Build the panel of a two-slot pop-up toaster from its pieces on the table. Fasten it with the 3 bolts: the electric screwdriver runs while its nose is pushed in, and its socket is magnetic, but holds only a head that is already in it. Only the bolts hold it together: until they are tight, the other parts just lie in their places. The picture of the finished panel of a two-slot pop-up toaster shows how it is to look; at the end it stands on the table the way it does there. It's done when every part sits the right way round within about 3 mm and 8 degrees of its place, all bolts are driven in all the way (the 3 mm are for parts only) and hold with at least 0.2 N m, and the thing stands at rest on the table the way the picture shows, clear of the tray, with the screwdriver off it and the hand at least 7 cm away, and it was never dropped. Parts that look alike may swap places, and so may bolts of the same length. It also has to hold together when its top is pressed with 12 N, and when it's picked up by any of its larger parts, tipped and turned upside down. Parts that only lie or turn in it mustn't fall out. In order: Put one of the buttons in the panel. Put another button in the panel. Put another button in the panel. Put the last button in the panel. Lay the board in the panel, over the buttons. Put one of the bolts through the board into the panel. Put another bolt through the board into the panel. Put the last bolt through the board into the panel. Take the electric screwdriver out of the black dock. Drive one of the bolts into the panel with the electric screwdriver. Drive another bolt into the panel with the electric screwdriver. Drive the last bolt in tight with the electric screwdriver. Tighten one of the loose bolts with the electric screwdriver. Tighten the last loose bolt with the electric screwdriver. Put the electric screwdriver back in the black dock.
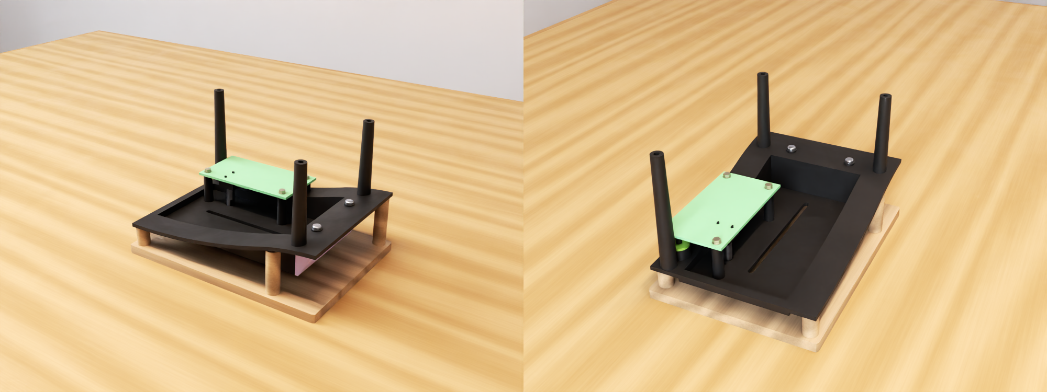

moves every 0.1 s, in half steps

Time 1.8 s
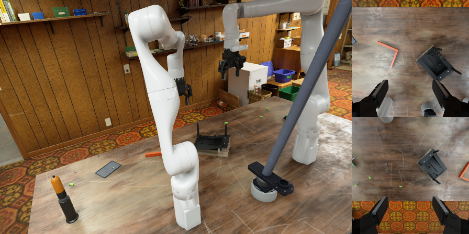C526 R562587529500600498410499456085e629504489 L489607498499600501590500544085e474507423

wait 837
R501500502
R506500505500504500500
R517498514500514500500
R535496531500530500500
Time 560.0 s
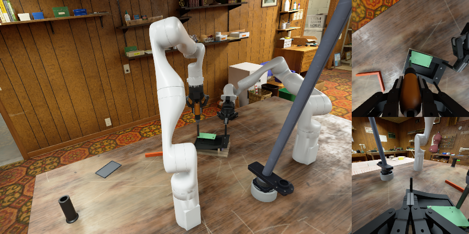C526 R552642511469520407405500532000e643588569 L513623515500600501600500494030e486516446

hold
hold
hold
hold
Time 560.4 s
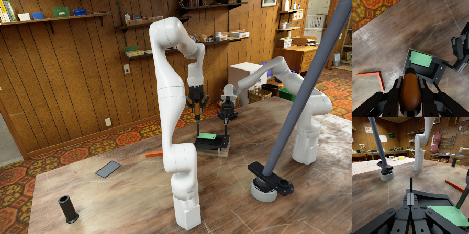C526 R552642511469520407405500532000e643588569 L513623515500600501600500494030e486516446

hold
hold
hold
hold
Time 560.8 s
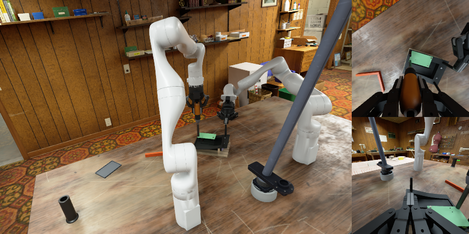C526 R552642511469520407405500532000e643588569 L513623515500600501600500494030e486516446

hold
L499510498
L499506498
L499502498
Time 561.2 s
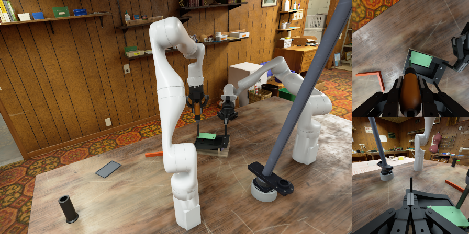C526 R552642511469520407405500532000e643588569 L513623515500600501600500494030e486516446

L499498498
hold
hold
hold
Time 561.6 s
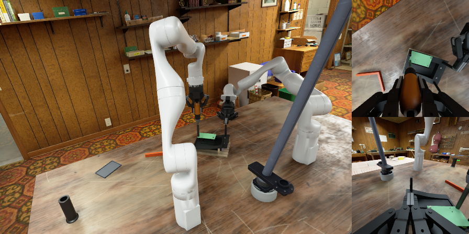C526 R552642511469520407405500532000e643588569 L513622515500600502600500494030e486515445

hold
hold
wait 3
L500500500
L500496500
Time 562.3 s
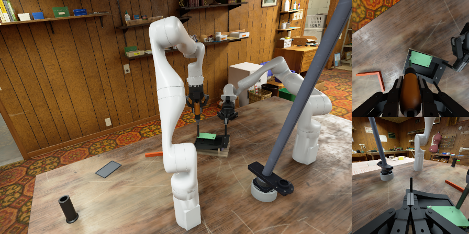C526 R552642511469520407405500532000e643588569 L513622515500600501600500494030e486515445

L502490499
L510482497
L519474494
L539480492
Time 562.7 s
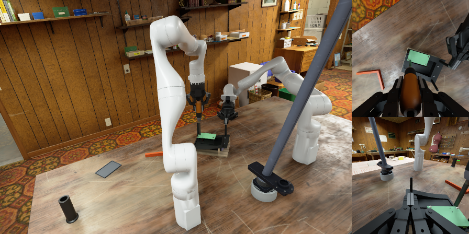C526 R552642511469520407405500532000e643588569 L516619514500600501600500494030e486515445

L552492486
L566496484
L564496483
L554496486
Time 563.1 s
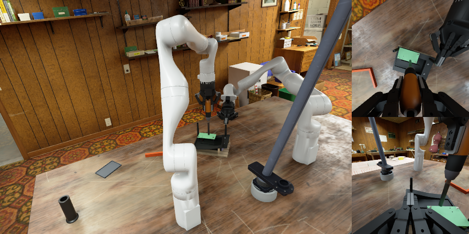C526 R552642511469520407405500532000e643588569 L529619510500600501600500494030e491515445

L543498489
L524498495
L510498497
hold
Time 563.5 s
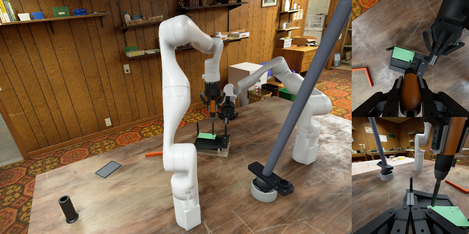C526 R552642511469520407405500532000e643588569 L533618509500600501600500494030e494515445

hold
L500498500
hold
hold
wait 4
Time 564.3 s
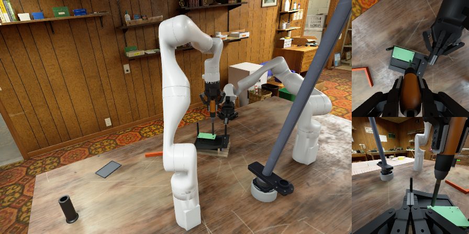C526 R552642511469520407405500532000e643588569 L533618509500600501600500494030e494515445

hold
hold
hold
hold
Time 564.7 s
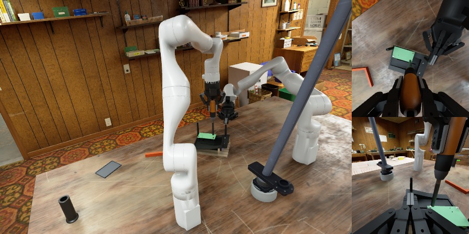C526 R552642511469520407405500532000e643588569 L533618509500600501600500494030e494515445

hold
hold
hold
hold
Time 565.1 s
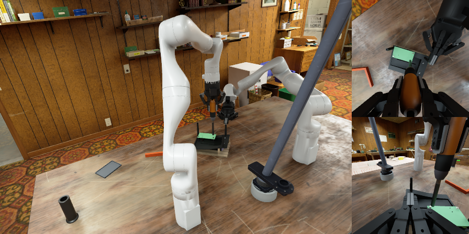C526 R552642511469520407405500532000e643588569 L533618509500600501600500494030e494515445

hold
hold
hold
hold
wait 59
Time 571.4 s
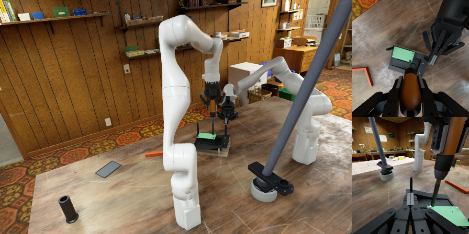C526 R552642511469520407405500532000e643588569 L533618509500600501600500494030e494515445

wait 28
L499500498
L500506494
L500508492
L500510492
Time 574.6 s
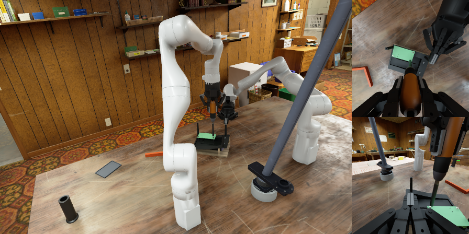C526 R552642511469520407405500532000e643588569 L533620508500600501600500494030e494515445

L501508496
L499508498
L500508500
L500508500
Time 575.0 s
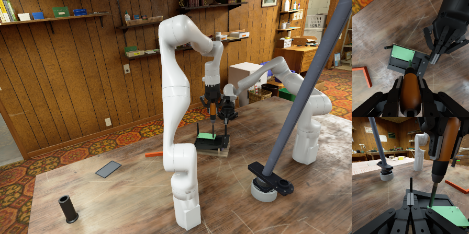C526 R552642511469520407405500532000e643588569 L533622507500600501600500494030e494515445

L500510500
L500512500
L500514500
L500514500
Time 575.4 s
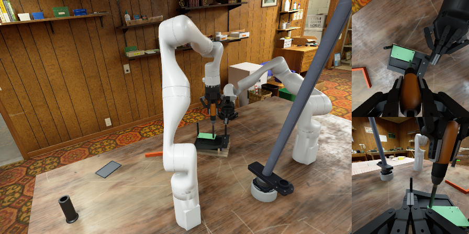C526 R552642511469520407405500532000e643588569 L533623508500600501600500494030e494515445

hold
L500512500
hold
hold
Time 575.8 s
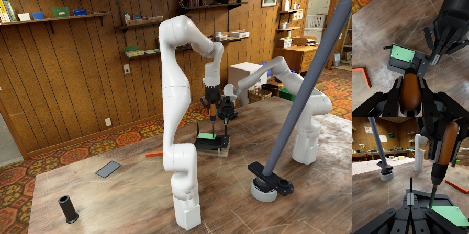C526 R552642511469520407405500532000e643588569 L533623508500600501600500494030e494515445

hold
hold
L500512500
hold
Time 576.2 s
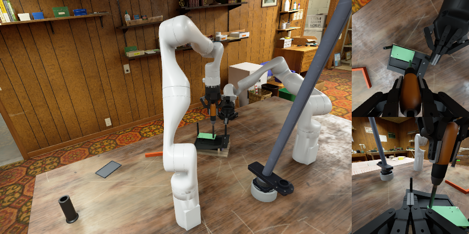C526 R552642511469520407405500532000e643588569 L533623508500600501600500494030e494515445

hold
hold
hold
hold
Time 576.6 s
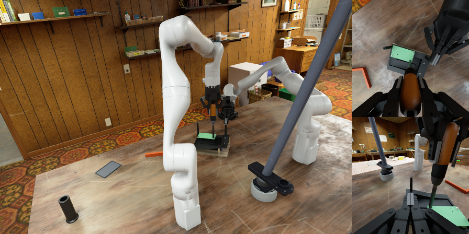C526 R552642511469520407405500532000e643588569 L533623508500600501600500494030e494516445

L498508499
L498504499
L500502500
L500498500
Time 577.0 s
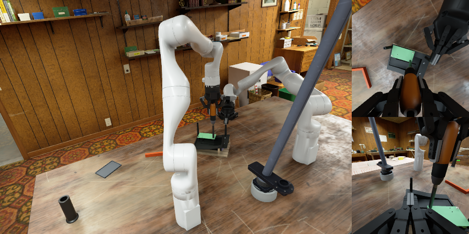C526 R552642511469520407405500532000e643588569 L533623508500600501600500494030e494515445

Le508498498
hold
L500500500
hold
